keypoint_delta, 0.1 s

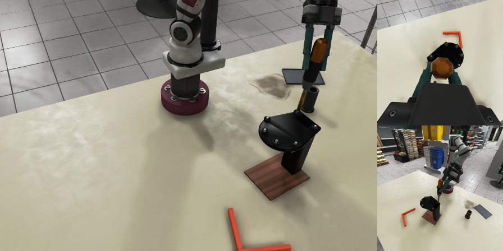R 318 521 760, -7 83 -55, -100 -6 4, 30. Camera 871, 2 69 72, 100 -2 0

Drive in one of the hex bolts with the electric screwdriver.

R500501501470498500530501498
